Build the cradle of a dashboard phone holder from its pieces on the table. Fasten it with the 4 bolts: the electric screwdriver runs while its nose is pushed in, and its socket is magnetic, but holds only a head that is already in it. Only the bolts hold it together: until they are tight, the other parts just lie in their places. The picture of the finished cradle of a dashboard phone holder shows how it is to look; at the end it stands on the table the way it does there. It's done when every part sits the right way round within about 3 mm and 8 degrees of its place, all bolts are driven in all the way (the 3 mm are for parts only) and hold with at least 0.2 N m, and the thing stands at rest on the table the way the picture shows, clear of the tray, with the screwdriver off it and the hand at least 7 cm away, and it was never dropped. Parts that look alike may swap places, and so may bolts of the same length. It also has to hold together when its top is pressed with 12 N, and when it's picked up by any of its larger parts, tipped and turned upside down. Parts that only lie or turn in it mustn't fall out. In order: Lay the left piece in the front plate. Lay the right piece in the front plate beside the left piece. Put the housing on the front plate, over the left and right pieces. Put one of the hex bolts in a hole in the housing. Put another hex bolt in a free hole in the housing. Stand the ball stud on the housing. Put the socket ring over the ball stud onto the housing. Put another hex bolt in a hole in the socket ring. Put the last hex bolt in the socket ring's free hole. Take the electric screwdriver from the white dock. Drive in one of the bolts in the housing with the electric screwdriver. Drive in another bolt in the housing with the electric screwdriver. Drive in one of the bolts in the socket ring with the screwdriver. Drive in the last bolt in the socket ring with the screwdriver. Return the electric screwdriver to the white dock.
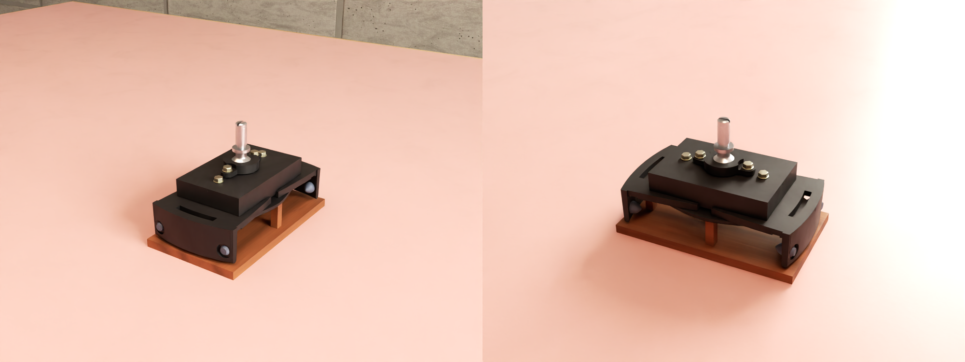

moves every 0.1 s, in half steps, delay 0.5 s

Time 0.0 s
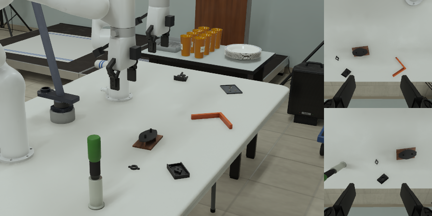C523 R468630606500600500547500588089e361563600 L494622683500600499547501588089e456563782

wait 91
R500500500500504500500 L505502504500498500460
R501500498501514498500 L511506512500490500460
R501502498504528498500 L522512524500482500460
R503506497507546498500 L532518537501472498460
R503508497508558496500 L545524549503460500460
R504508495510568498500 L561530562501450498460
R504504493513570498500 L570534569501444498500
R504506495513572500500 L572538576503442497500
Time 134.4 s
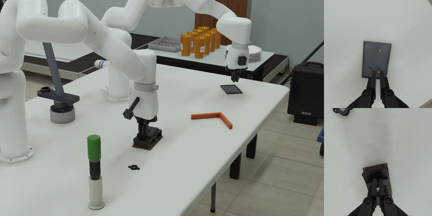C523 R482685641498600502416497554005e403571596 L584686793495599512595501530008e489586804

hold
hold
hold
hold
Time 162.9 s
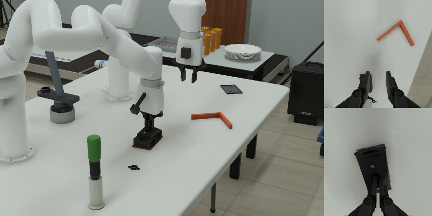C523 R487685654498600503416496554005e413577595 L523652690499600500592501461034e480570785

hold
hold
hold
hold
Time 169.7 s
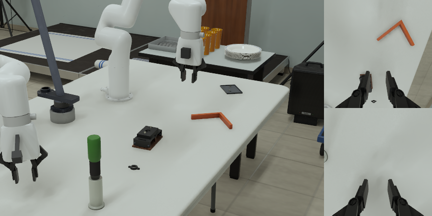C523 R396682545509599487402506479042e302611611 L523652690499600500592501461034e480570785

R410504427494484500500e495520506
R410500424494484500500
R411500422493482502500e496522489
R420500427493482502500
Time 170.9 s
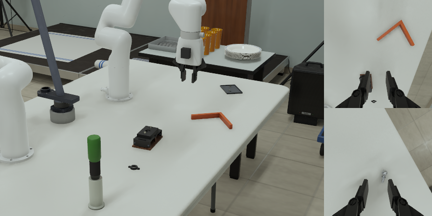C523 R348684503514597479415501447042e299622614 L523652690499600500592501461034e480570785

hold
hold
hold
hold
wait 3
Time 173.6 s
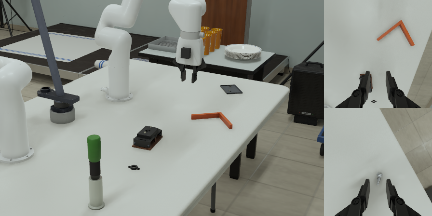C523 R348686501513597479414500449035e299624612 L523652690499600500592501461034e480570785

R501512496
R501506498
R500502500
hold
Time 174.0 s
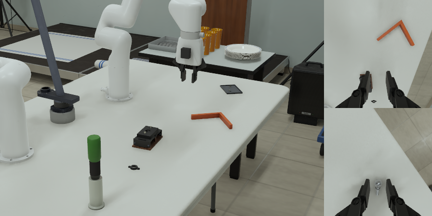C523 R348693498511597477410500457035e299625609 L523652690499600500592501461034e480570785

R500500500500500500465
hold
hold
hold
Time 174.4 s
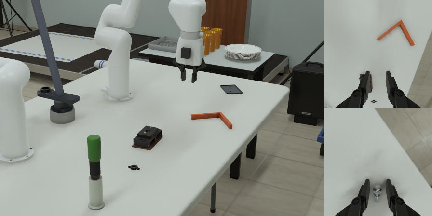C523 R348697497511597477409500458035e299626608 L523652690499600500592501461034e480570785

hold
hold
hold
hold
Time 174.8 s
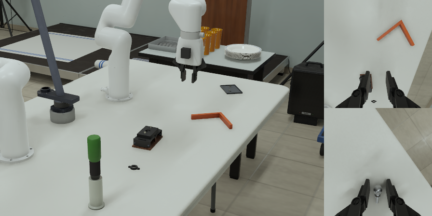C523 R348697497511597477409500458033e299626608 L523652690499600500592501461034e480570785

hold
hold
hold
hold
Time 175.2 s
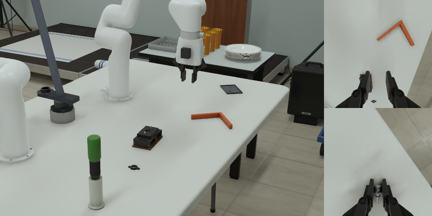C523 R348697497511597477409500458017e299626608 L523652690499600500592501461034e480570785

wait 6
R500498500 L500500500500500500505
R500486500 L498500496
R500470500e499496504 L495498490499500502500
R503448503 L492498488497500500500
R508434506503500500500 L493498489497500500497
R529432522507504498500 L493500486497500500500
R554446545515508494500 L493496484496500502500
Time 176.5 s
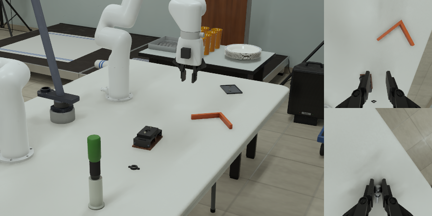C523 R348697497511597477409500458017e299626608 L523652690499600500592501461034e480570785

R577456564519510493500e506474500 L490496478496500502500
R581460568522512492500 L488496474495500503500
R584466574525512492500 L485498469495500503500
R584462574524512494500e509476484 L488496471495500503500e508502491
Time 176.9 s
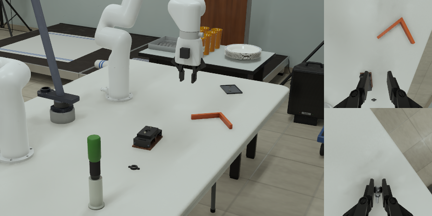C523 R349685498511597477409500458017e299621609 L522652688499600499592501461039e480570784

R584460574524512494500 L483494467493500502500
R584458574525510495500 L485494469493500502500
R584458571525510495500e512476473 L481496466493500502500
R586458572525512495500 L480494462493500502500
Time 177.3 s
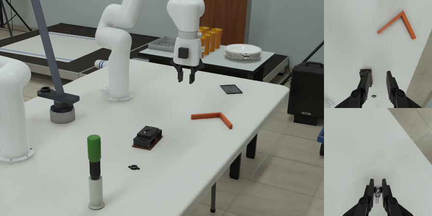C523 R362678509514598488407509465017e300617609 L520651683498600496592501461036e480569783

R585458569525514495500e514482468 L481492463493500502500e509502486
R585458569524512497500 L481490463492500504500
R586460572524510497500e518480463 L484492463492500504500
R583460570524510497500 L481494463492500504500
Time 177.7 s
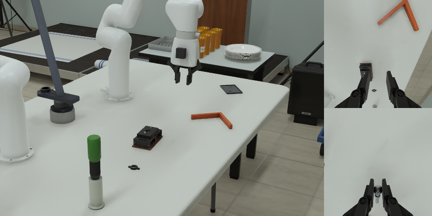C523 R379669524517599502405517475017e302611606 L517650677496600492592501461036e481569780

R584460568527512496500e522482461 L481494463493500502500
R585460566525512498500 L483494465493500502500
R584460568525512498500e528482458 L481492460492500504500
R585458569524512497500 L483494462492500504500
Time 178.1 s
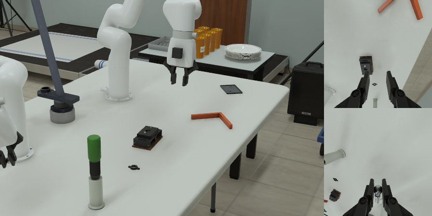C523 R398660541520596518403523488017e306605599 L513648669493599486592501461036e483569776

R584458571525512498500e529484459 L480494462492500504500e510504485
R581460571524510499500 L478496464493500502500
R581460571526510501500e538482458 L481494463492500504500
R586460572524510499500 L480492462492500504500
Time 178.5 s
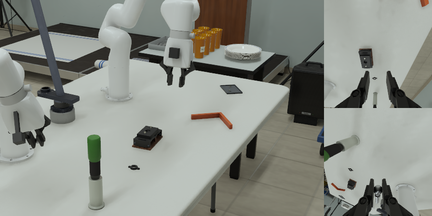C523 R413653553523592531403525499017e310602593 L509647662492598482592501461036e483569774

R587466571526510501500e546484458 L483492462492500504500
R589472572526510501500 L483494462493500502500
R590490573528512500500e553488456 L483494462493500502500
R589506572526512501500 L484494463493500502500
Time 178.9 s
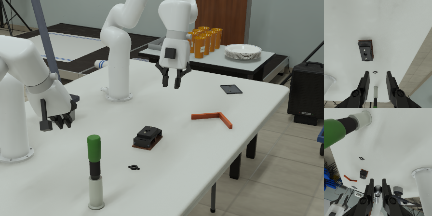C523 R432643570526585545404524511017e319596583 L505646653489597477592501461036e485570769

R586530572526510501500e561494455 L483494462492500504500
R579544564523508501500 L484492463492500504500
R572558558523508501500 L483494467493500502500e512508486
R572560558521508502500e573512454 L482500469493500502500
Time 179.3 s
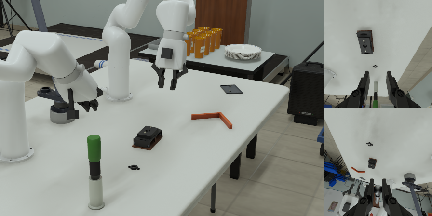C523 R449637584528577558404519522017e330592575 L501645646487595472592501461036e486570765

R573566559521510502500 L483506470
R573568559521510502500 L485508471496500502500
R566562553520508501500 L485510471496500502500
R559554545517506501500e576540462 L488512474495498503500
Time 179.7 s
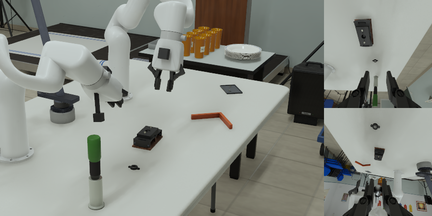C523 R466643598530566568405512530017e344590566 L498643638485593468592501460036e488571761

R547542534512506502500 L490510478496500502500
R531532526509504502500 L492508485
R517518514 L496508489498500499500
L496510492
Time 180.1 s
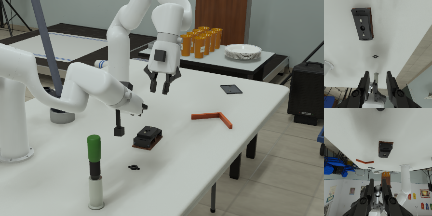C523 R480656610532556577407504536017e361595556 L494644632484592465592501460036e489573757

L500512494
L497512495
R501500498
L500504500
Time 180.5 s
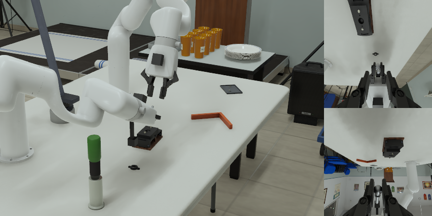C523 R489663617533550580408500538017e371600552 L493646628483591463592501460036e490574754

hold
L500500500
hold
hold
